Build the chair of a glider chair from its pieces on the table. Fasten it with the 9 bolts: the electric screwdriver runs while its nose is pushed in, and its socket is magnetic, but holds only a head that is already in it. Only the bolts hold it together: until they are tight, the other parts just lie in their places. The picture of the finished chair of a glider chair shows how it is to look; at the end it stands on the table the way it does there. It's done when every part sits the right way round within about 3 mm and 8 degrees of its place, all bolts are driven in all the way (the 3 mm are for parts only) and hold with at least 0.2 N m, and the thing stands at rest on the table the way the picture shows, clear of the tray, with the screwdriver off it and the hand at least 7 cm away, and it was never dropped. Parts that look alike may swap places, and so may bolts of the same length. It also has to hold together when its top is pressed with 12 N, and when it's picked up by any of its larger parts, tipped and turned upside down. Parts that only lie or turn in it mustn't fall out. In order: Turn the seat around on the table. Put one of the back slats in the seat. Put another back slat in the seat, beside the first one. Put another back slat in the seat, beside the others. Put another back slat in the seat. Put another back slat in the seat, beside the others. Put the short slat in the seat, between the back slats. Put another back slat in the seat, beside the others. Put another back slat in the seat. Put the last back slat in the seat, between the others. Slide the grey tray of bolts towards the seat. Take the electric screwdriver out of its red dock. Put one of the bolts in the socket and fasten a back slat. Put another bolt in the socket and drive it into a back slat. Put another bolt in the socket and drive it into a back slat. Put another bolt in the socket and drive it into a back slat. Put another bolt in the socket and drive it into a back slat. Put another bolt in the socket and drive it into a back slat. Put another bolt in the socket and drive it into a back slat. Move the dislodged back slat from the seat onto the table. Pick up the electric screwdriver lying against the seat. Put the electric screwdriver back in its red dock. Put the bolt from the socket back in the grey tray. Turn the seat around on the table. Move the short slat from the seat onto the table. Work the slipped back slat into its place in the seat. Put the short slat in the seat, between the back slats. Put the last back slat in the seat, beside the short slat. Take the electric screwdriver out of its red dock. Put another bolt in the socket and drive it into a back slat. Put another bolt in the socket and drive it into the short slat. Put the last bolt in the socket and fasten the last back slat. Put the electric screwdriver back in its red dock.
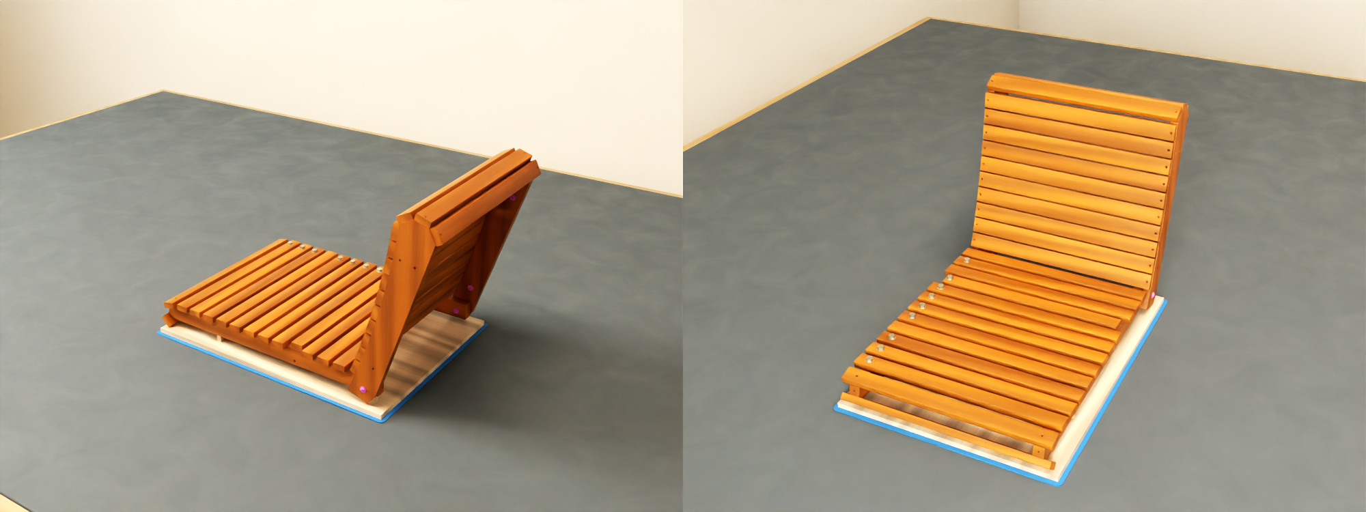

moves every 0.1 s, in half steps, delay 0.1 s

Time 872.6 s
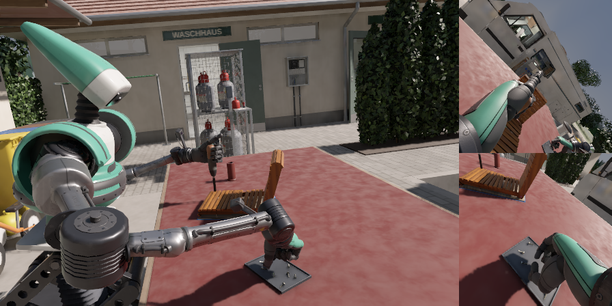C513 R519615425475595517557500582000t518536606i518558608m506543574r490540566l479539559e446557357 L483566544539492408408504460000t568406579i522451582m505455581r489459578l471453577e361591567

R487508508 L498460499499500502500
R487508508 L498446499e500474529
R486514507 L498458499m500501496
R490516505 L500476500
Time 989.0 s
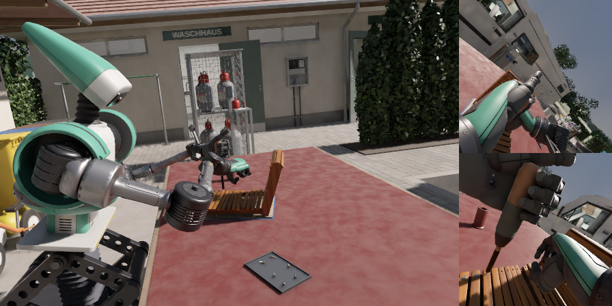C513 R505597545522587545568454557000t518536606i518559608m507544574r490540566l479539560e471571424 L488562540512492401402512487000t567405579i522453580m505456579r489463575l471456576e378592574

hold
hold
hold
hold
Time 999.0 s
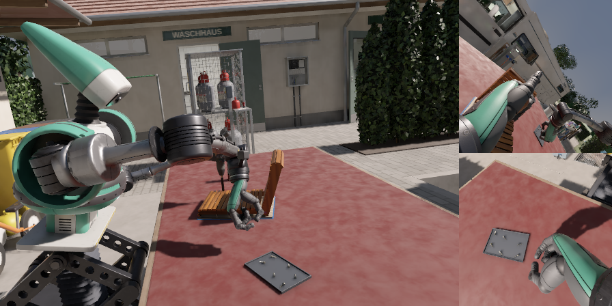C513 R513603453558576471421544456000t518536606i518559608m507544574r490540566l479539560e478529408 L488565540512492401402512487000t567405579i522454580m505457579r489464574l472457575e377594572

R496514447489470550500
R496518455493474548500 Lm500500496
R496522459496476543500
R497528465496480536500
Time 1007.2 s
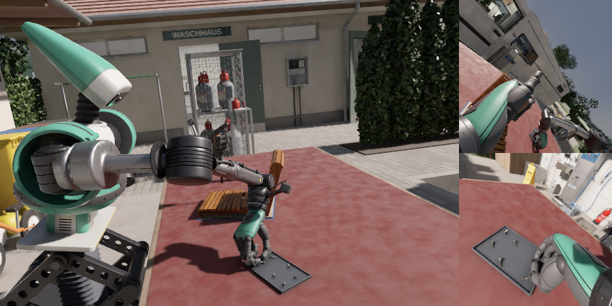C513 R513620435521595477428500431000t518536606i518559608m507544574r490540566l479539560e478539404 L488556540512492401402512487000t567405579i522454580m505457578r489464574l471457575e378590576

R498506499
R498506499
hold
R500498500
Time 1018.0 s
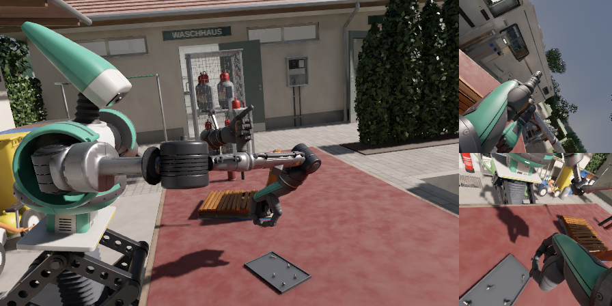C513 R517600444483596479428502569000t518541606i519553607m507545563r490543556l478542551e477539397 L510535497504471404400507494000t567405579i522454579m505457578r489464574l471457575e414585577

R511484509499560528500 L534472434492504502500
R509484508497560529500 L534472434491502503500
R509484508497558534500 L532470433491502503500
R509484508499558535500 L531472434492502502500
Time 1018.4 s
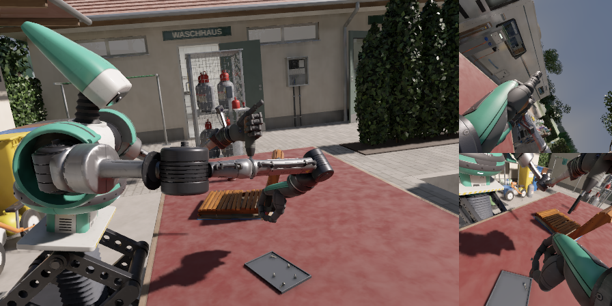C513 R518596446458590490464494593000t518541606i519553607m507545563r490543556l478542551e476542396 L516529484502465407400505496000t567405579i522454579m505457578r489464574l472457575e428582572

R509486508498556537500e491534477 L531476439492502502500
R507488507498554539500 L530480443493502500500
R507488507499552542500e485546471 L526486445494502501500
R508486505500552543500 L523490450494502501500i500501497
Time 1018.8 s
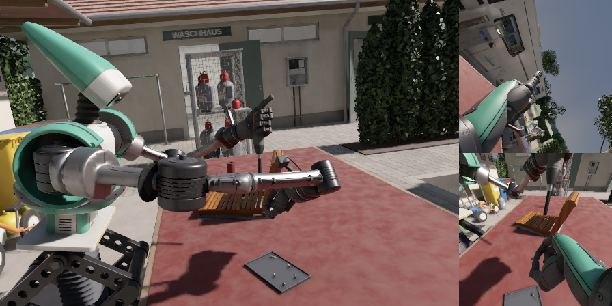C513 R519593449436576509504491600000t518541606i519553607m507545563r490543556l478542551e475548392 L522524471500459409400505498000t567405579i522454579m505457578r489464574l472457575e439579564

R506486506499550545500e477544466 L520498455494502501500
R506484506501548546500e474542466 L515504462
R504488505502548549500e470546466 L506514473
R506490506503546550500 L501522484e495522475
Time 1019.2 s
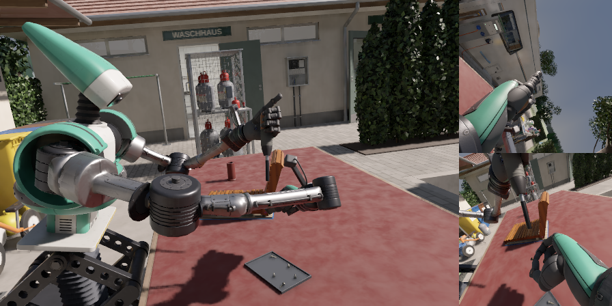C513 R520589451423554534539498592000t518541606i519553607m507545563r490543556l478542551e471556386 L526524462498455411400504500000t567405579i522454579m505457578r489464574l472457575e444581554

R503488507506542549500e466540464 L499522490499500502500e490524479
R503490507505538547500e464542467 L498518492e493518486
R501492506506534542500 L499506497e496506495
R500492507506530538500 Le500502500
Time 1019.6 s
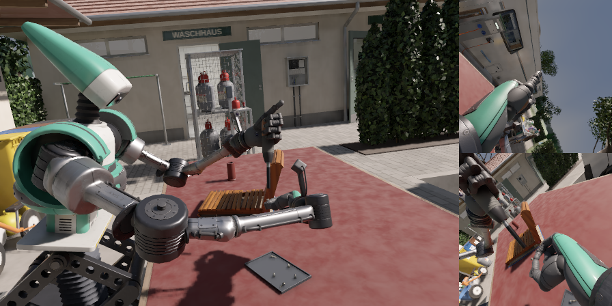C513 R521586453423526559563513577000t518541606i519553607m507545563r490543556l478542551e464564379 L526528459499454411400503500000t567405579i522454579m505457578r489464574l472457575e442586549

R499492504508524532500e474524478 Le501498503
R499494504506520528500 Le501498503
R501496503506514520500e479524491 Le501496503
R499498502503510514500 Le501498503
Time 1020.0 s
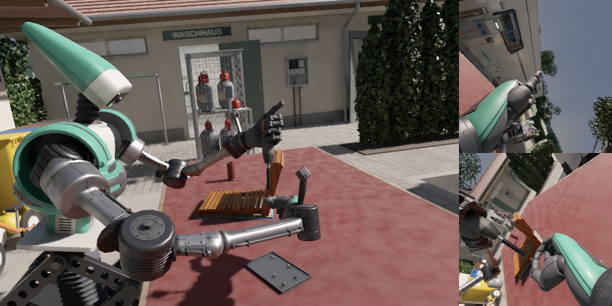C513 R522584455431506572571526566000t518541606i519553607m507545563r490543556l478542551e459569374 L526528459499454411400503500000t567405579i522454579m505457578r489464574l472457575e442586549

R499498502502506508500 Le501496503
Le501496503
Le501496503
Le502498504
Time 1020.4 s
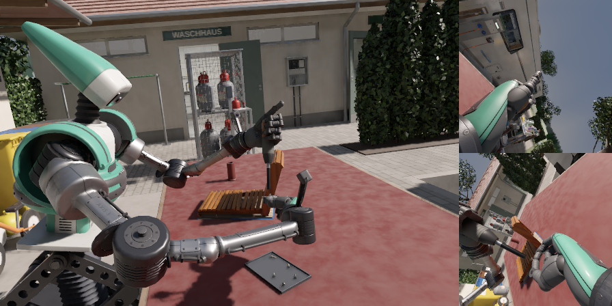C513 R522584455435501576572530562000t518541606i519553607m507545563r490543556l478542551e457570373 L526528459499454411400503500000t567405579i522454579m505457578r489464574l472457575e442586548

R498500499 Le502498504
Le502498504
Le501496503
Le501496503
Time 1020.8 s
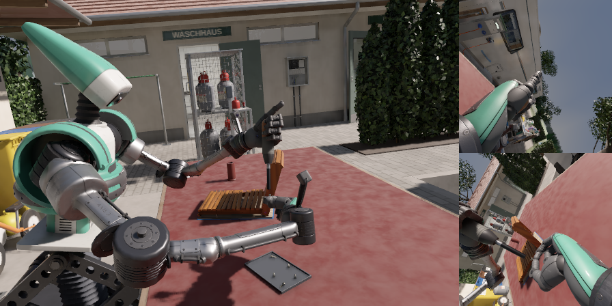C513 R522584455435500576572530562000t518541606i519553607m507545563r490543556l478542551e457570373 L527528459499454411400503500000t567405579i522454579m505457578r489464574l472457575e442586549

Le501498503
Le501498503
Le501498503
Le501496503
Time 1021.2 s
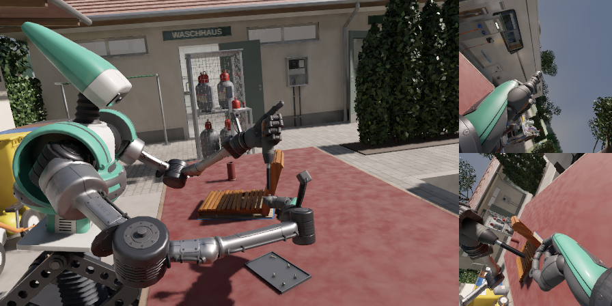C513 R522584455435500576572530562000t518541606i519553607m507545563r490543556l478542551e457570373 L526528459499454411400503500000t567405579i522454579m505457578r489464574l472457575e442586549

Le501498503
Le502498504
Le502498504
Le502496504
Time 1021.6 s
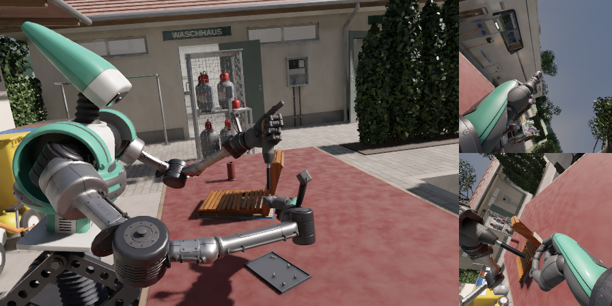C513 R522584455435501576572530562000t518541606i519553607m507545563r490543556l478542551e457570373 L526528459499454411400503500000t567405579i522454579m505457578r489464574l472457575e442586548

Re499506504 Le501496503
Le501498503
Le501498503
R500500500e498508503 Le501496503
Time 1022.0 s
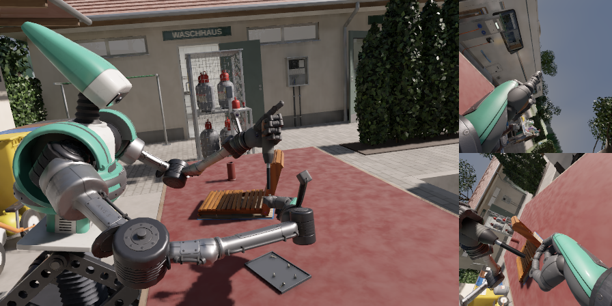C513 R522584455435500576572530562000t518541606i519553607m507545563r490543556l478542551e457571374 L526528459499454411400503500000t567405579i522454579m505457578r489464574l472457575e442586549

Le501496503
Le501498503
Le501498503
Le501498503
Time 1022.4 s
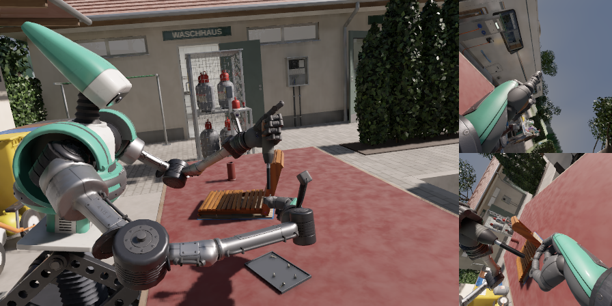C513 R522584455435501576572530562000t518541606i519553607m507545563r490543556l478542551e457572374 L526528460499454411400503500000t567405579i522454579m505457578r489464574l472457575e442586549

Rt502517488 Le501496503
Le501498503
Le502498504
Le502498504
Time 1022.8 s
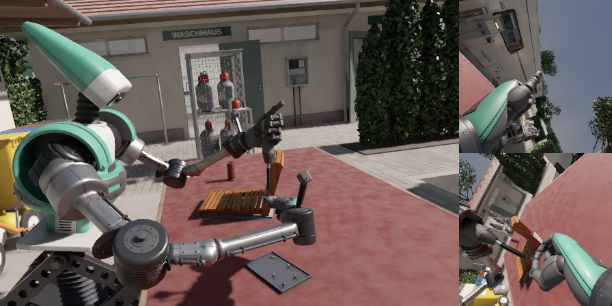C513 R522584455435501576572530562000t518541606i519553607m507545563r490543556l478542551e457572374 L526528459499454411400503500000t567405579i522454579m505457578r489464574l472457575e442586548

Le502496504
Le501496503
Le501498503
Le501498503
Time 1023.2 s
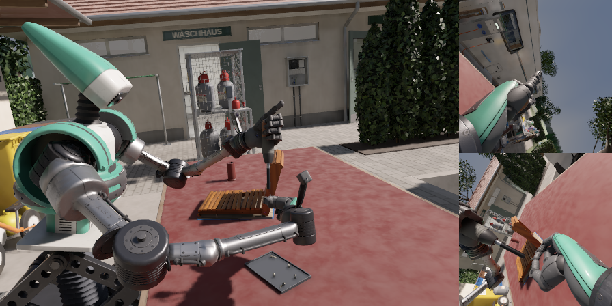C513 R522584455435501576572530562000t518541606i519553607m507545563r490543556l478542551e457572374 L527528459499454411400503500000t567405579i522454579m505457578r489464574l472457575e442586549

Le501498503
Le501496503
Le501496503
Le501498503
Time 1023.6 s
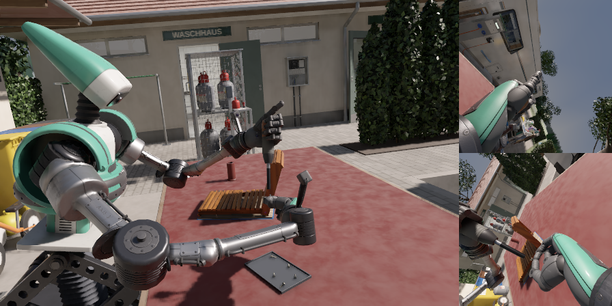C513 R522584455435501576572530562000t518541606i519553607m507545563r490543556l478542551e457572374 L527528459499454411400503500000t567405579i522454579m505457578r489464574l472457575e442586549

Le501498503
Le502498504
Le502496504
Le501498503
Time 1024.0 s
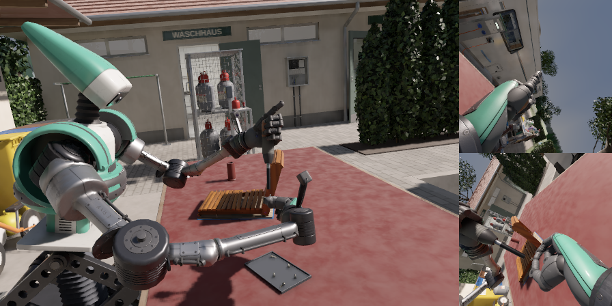C513 R522584455435501576572530562000t518541606i519553607m507545563r490543556l478542551e457572374 L527528459499454411400503500000t567405579i522454579m505457578r489464574l472457575e442586549

Le501496503
Le501498503
Le501498503
Le501498503
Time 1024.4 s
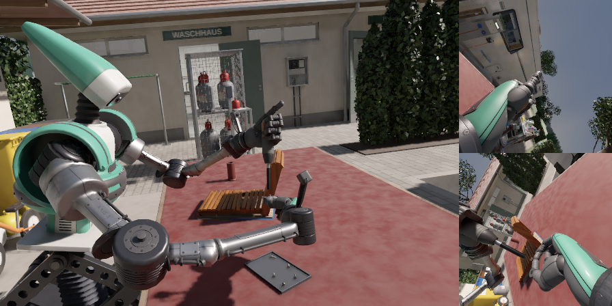C513 R522584455435501576572530562000t518541606i519553607m507545563r490543556l478542551e457572374 L526528459499454411400503500000t567405579i522454579m505457578r489464574l472457575e442586549

L498498499e501496503
Le501496503
Le502498504
Le502498504
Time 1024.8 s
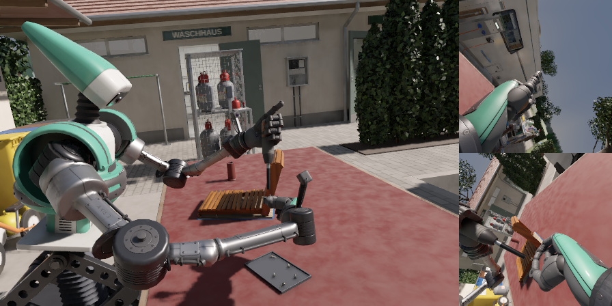C513 R522584455435501576572530562000t518541606i519553607m507545563r490543556l478542551e457572374 L526528459499454411400503500000t567405579i522454579m505457578r489464574l472457575e442586548

Le502498504
Le501496503
Le501496503
Le501496503
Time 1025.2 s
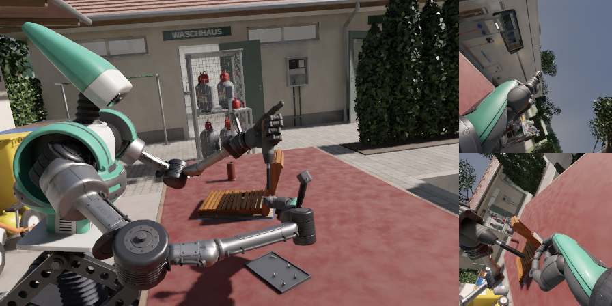C513 R522584455435501576572530562000t518541606i519553607m507545563r490543556l478542551e457572374 L526528459499454411400503500000t567405579i522454579m505457578r489464574l472457575e442586549

Le501498503
Le501498503
Le501498503
Ri504484489 Le502496504
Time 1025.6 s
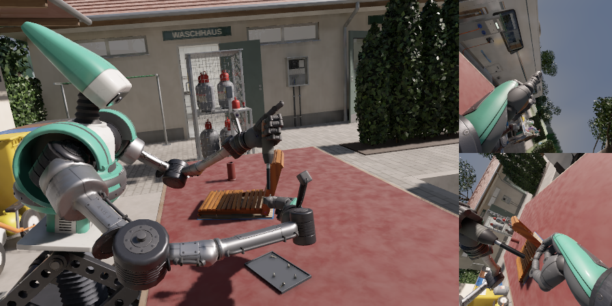C513 R522584455435500576572530562000t518541606i519553607m507545563r490543556l478542551e457572374 L526528459499454411400503500000t567405579i522454579m505457578r489464574l472457575e442586549

Le501498503
Le501498503
Le501498503
Le502496504
Le502496504
Le501496503
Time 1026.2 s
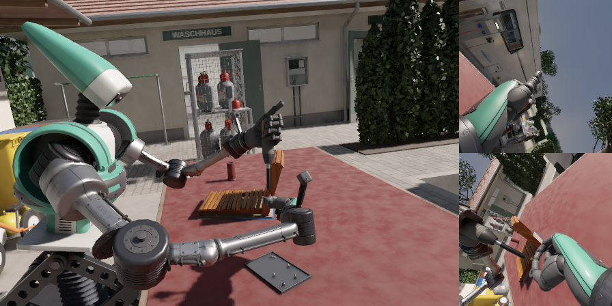C513 R522584455435501576572530562000t518541606i519553607m507545563r490543556l478542551e457572374 L526528459499454411400503500000t567405579i522454579m505457578r489464574l472457575e442586549

Le501498503
Le501498503
Le501498503
Le501496503
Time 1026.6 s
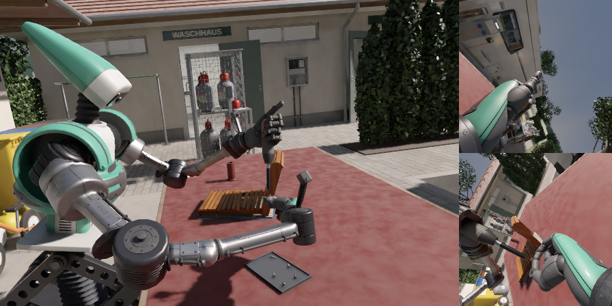C513 R522584455435501576572530562000t518541606i519553607m507545563r490543556l478542551e457572374 L526528459499454411400503500000t567405579i522454579m505457578r489464574l472457575e442586549

Le501496503
Le502498504
Le502498504
Le502498504
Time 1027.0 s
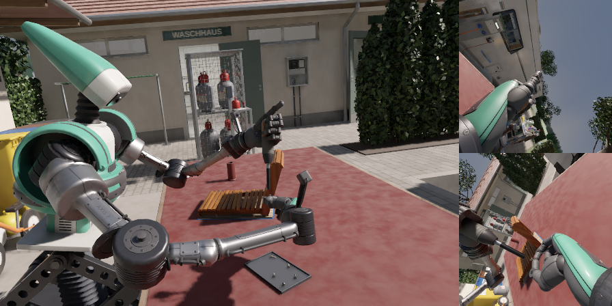C513 R522584455435501576572530562000t518541606i519553607m507545563r490543556l478542551e457572374 L526528459499454411400503500000t567405579i522454579m505457578r489464574l472457575e442586549

Le501496503
Le501496503
Le501498503
Le501498503
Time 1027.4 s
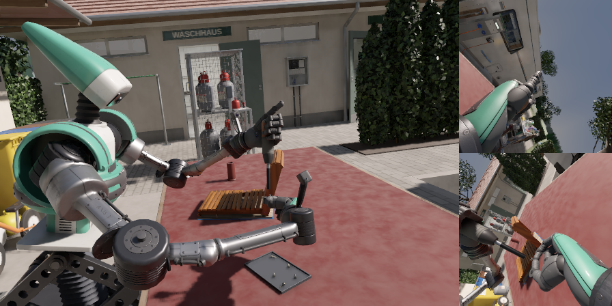C513 R522584455435501576572530562000t518541606i519553607m507545563r490543556l478542551e457572374 L526528459499454411400503500000t567405579i522454579m505457578r489464574l472457575e442586549

Le501498503
R498500499 L500496500e502496504
R498508496 L498486503e505488510
R494518491 L494474506501504498500e509482515
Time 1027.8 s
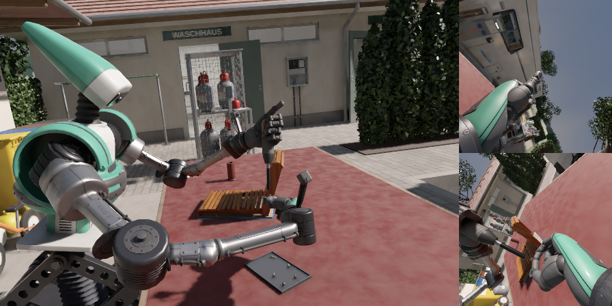C513 R522584455435501576572530562000t518541606i519553607m507545563r490543556l478542551e457572374 L526528459499454411400503500000t567405579i522454579m505457578r489464574l472457575e442586549

R483522489502498504500 L475472502502516497500e499500497
R468524486504496505500 L454484494502530494500e490524475
R453516488507492507500 L435498482503542492500
R443508489509490508500 L424504477502550489500
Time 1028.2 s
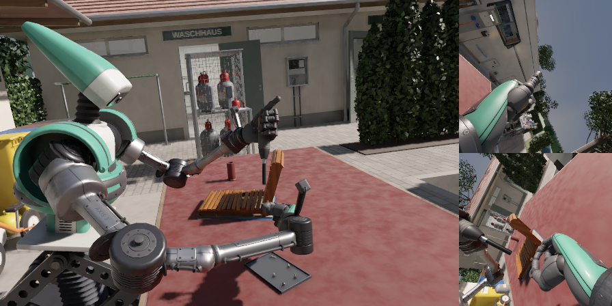C513 R519588453434498575571530564000t518541606i519553607m507545563r490543556l478542551e454574373 L522524460489455411401505510000t567405579i522454579m505457578r489464574l472457575e442587548

R439502491509490508500 L421506475503552488500
R442502491509490508500e464518481 L425504475503548488500e503506478
R448504492507492507500 L434510476504540491500
R454504494507492507500e472520491 L446518477503534492500
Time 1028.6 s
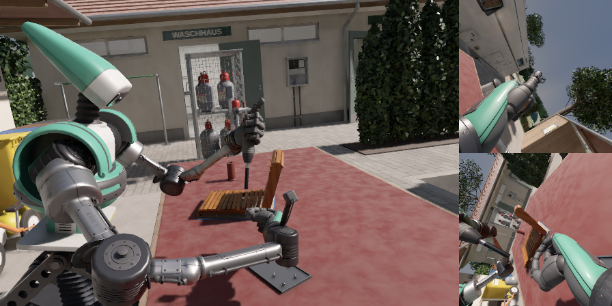C513 R507589451430490570565530570000t518541606i519553607m507545563r490543556l478542551e448576368 L506526455458458419410511541000t567405579i522454579m505457578r489464574l472457575e440591541

R460502495507492504500 L461528479502524494500
R466502497507492504500e479516499 L476532482
R473500497505494503500 L486532488501504498500
R478500497 L491526492
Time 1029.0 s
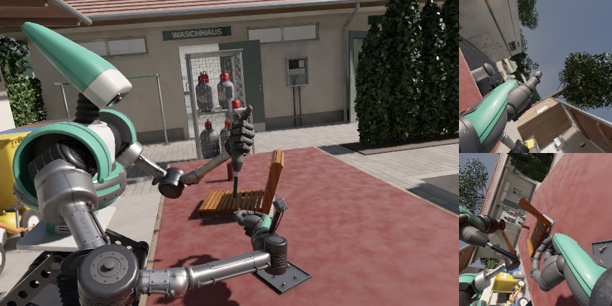C513 R499590450427485566560529574000t518541606i519553607m507545563r490543556l478542551e443579366 L497531452444461427418514556000t567405579i522454579m505457578r489464574l472457575e439593538

R487500498502498501500 L495514497501502498500
hold
L500498500
hold
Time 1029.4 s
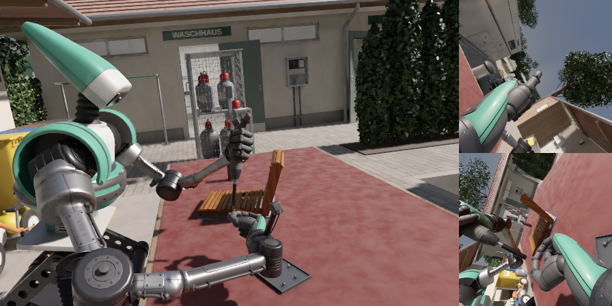C513 R496590449426483565559529576000t518541606i519553607m507545563r490543556l478542551e441580366 L496535451443461428419514557000t567405579i522454579m505457578r489464574l472457575e438594538

hold
hold
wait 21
R497498501500502500500
R497498501498508499500e482504491
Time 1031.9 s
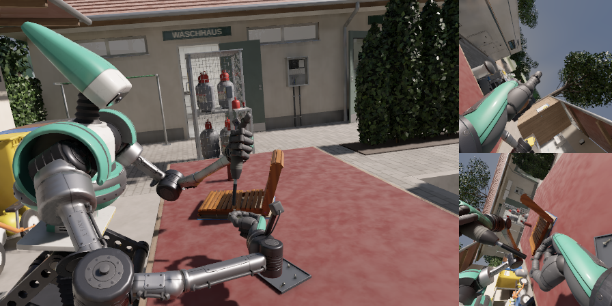C513 R496590449426483565559529576000t518541606i519553607m507545563r490543556l478542551e441580366 L496535451443461428419514557000t567405579i522454579m505457578r489464574l472457575e438594537

R496498499498518496500e467508485
R496496499497524493500
R496496499495528492500
R496496499495530492500e455492470
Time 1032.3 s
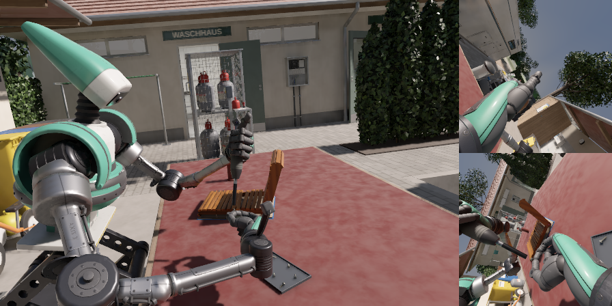C513 R496590450434486574569528567000t518541606i519553607m507545563r490543556l478542551e436581363 L496535450443461428419514557000t567405579i522454579m505457578r489464574l472457575e438594537

R496498499495530492500e450498474
R496496499495532492500
R496496499495534492500e446494477
R496496499495534492500e444496483
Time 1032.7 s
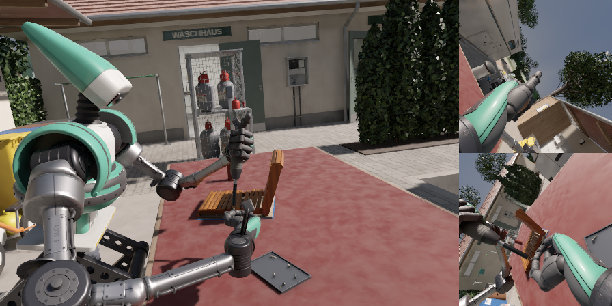C513 R496589450451492587583526550000t518541606i519553607m507545563r490543556l478542551e427579357 L496535451443461428419514557000t567405579i522454579m505457578r489464574l472457575e438594537

R497498498495536492500
R497496498495536490500
R496498499495534490500
R494496501495532492500
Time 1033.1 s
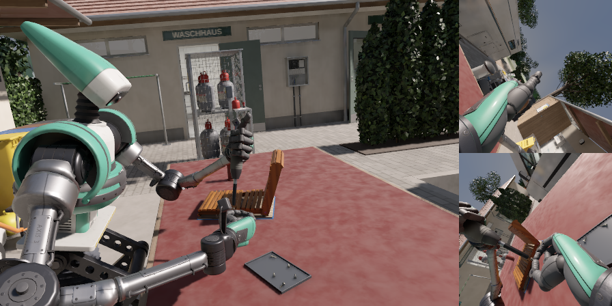C513 R496589450476499597595521524000t518541606i519553607m507545563r490543556l478542551e414577353 L496535451443461428419514557000t567405579i522454579m505457578r489464574l472457575e438594537

R497498501495532492500
R497496501495530492500
R497498501495528492500
R496498502497526493500
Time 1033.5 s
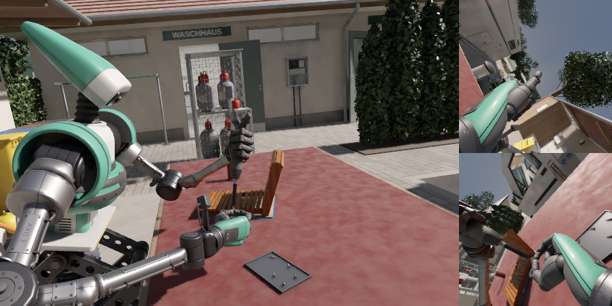C513 R497589450494502600598517506000t518541606i519553607m507545563r490543556l478542551e409575351 L496535451443461428419514557000t567405579i522454579m505457578r489464574l472457575e438594537

R497498501497524493500
R497498501
R499498502498506499500
R499500502
